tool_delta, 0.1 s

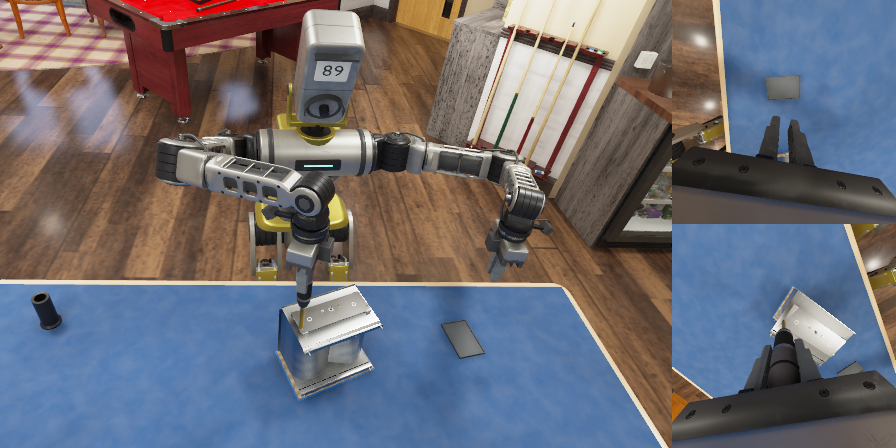R 9 658 620, 0 100 -1, 26 0 96, 30. L 456 737 765, 0 100 0, -1 0 -100, 13. Base. Camera 1759, 7 63 77, 99 -11 0

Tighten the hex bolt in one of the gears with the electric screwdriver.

R499499513499500500490 L500501501500500500500 B500500500
